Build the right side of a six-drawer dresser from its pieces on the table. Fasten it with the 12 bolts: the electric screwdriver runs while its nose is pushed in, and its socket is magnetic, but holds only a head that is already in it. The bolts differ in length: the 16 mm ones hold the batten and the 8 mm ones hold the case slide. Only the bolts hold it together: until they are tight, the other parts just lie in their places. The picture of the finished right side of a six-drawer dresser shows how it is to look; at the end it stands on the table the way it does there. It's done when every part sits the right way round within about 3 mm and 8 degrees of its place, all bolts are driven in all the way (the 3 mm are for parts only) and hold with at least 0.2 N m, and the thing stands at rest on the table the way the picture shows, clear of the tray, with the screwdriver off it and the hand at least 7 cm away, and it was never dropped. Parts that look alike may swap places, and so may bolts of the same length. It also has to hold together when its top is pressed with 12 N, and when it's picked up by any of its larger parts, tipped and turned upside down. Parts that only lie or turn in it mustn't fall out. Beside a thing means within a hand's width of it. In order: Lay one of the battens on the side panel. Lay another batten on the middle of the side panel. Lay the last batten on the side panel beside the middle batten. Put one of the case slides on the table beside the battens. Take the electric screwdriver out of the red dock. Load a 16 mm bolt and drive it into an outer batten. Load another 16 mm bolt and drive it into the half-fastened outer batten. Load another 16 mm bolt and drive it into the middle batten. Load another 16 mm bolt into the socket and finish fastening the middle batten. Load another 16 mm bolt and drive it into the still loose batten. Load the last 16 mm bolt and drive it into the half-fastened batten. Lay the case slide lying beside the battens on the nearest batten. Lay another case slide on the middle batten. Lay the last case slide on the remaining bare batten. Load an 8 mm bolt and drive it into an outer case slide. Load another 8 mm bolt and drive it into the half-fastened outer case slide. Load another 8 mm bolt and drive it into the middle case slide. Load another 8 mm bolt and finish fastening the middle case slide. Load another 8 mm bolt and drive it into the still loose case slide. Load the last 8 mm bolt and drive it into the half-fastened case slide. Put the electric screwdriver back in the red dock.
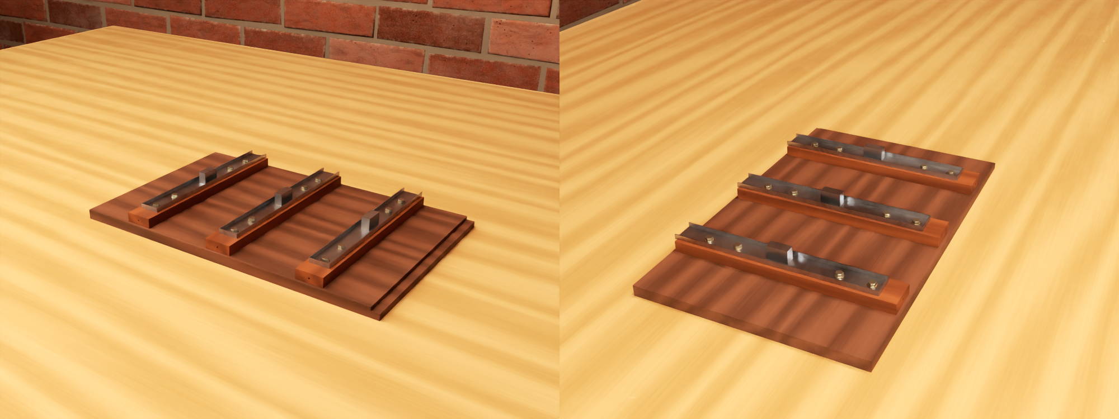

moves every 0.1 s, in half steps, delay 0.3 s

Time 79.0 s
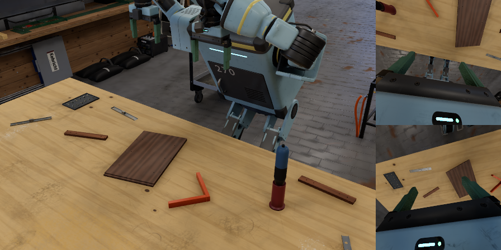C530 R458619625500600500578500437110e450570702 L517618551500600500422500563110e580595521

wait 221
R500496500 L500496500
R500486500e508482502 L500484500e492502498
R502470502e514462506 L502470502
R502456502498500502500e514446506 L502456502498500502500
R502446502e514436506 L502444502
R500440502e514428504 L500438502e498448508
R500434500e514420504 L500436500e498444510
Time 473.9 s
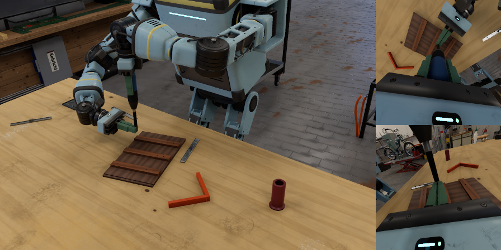C530 R451683562591513460459500409002e403649657 L450645562500600500507500600035e517601526

R498496502
R496498500 L500500500
R496498498
R498498496
R502498496
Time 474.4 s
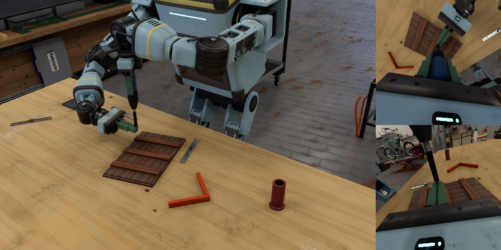C530 R450682562591513460459500409002e402648657 L450644562500600501507499600035e517601525

R504498498
hold
R502496502 L500500502502508500500
R500498502 L500500502502532500500e502494498
L500502502500554500500
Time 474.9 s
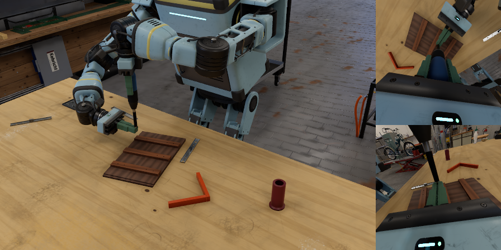C530 R451682562591513460460500409002e403649656 L450645562500600499507501600035e517601526

R498498500 L500502502500564500500
L500500502500564500500
L500500500500564500500
L502500500502564500500
L500500500502564500500
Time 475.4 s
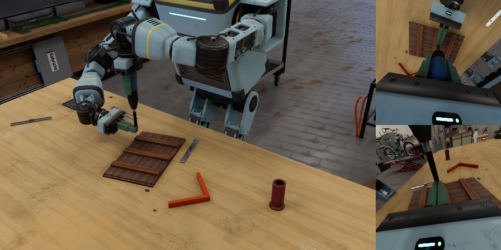C530 R450682562591513460459500409001e403649657 L450645563500600500546500589035e516600525

L500500502500564500500e500494500
L500500502500566500500
L502500500500556500500
L502500500500530500500
L502498500500510500500
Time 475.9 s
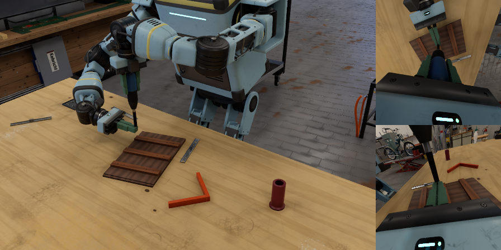C530 R450682562591513460459500409002e403648657 L450645563500600500589500546035e517600525

L500498500
hold
hold
hold
hold
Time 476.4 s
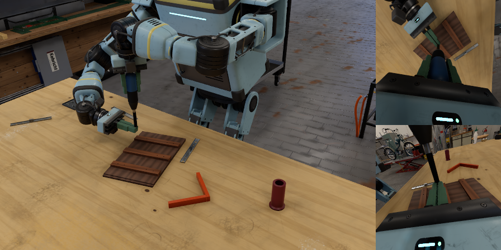C530 R450682562591513460459500409002e403649657 L450645563500600500596500527035e517600525

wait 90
R502498500
L500498500500492500500
L500498500500474500500
R500498500500500500515 L500498500500468500500
R500498500500500500507 L500498500500480500500
hold
hold
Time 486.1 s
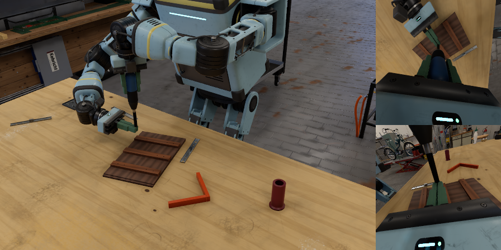C530 R451682562591513460459500409002e402648657 L450645563500600500592500539035e517600525

hold
hold
hold
hold
R498502502
R496502504
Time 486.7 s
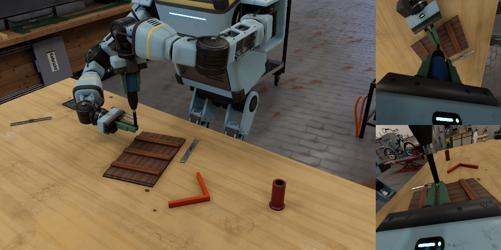C530 R451682562591513460459500409007e402648657 L450645563500600500590500544035e517600525

R486502508e490492504
R472502514502500502500
R458506525504500506500 L502500498500498500500
R445508543508500512500 L506502490500494500500
R439512559512502516500 L512508476500490500500
